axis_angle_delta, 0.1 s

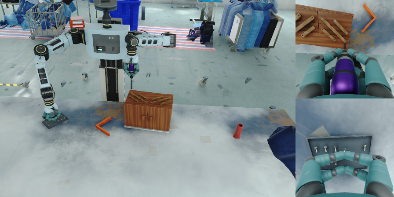R 517 -323 774, 2 3 -100, 73 -69 0, 0, tips 19 -5 108, 19 5 108, -19 6 108, -19 -6 108. L 418 205 1109, 0 1 -100, 0 -100 -1, 9, tips 18 13 130, 19 -13 130, -19 -6 129, -19 6 130. Base. Camera 1777 289 1832, -83 2 -56, -1 100 5

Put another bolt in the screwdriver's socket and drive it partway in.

right position: -0.2 0.7 1.5; rotation: 0.85 -0.25 0.47 2.1; thumb: 0.0 0.3 -0.2; index: 0.0 -0.4 -0.2; middle: 0.0 -0.5 -0.3; ring: 0.0 0.5 -0.3
left position: 0.4 -1.5 0.2; rotation: -0.95 0.25 -0.20 2.5; gripper: 0.0; thumb: -0.2 -2.6 -1.6; index: 0.6 4.1 -3.5; middle: 0.8 2.3 -1.5; ring: 0.7 -2.7 -1.9
base: 0.0 0.0 0.0
